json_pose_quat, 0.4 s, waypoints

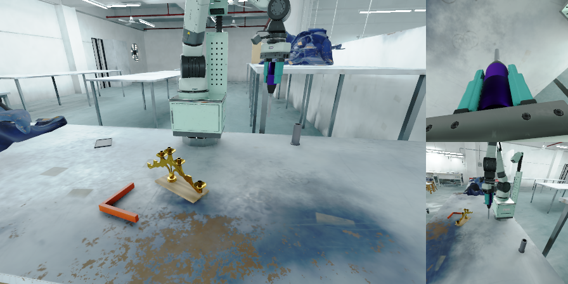R 212 326 340, 1 0 -100, -70 -71 0, 36. Camera 1032 231 401, -92 -14 -36, -15 99 0
{"arm": {"position": [0.212, 0.326, 0.340], "rotation": [0.000, 0.926, -0.379, 0.003], "gripper": 0.036}}

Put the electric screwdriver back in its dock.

{"arm": {"position": [0.100, 0.416, 0.322], "rotation": [-0.001, 0.925, -0.379, 0.001], "gripper": 0.026}}
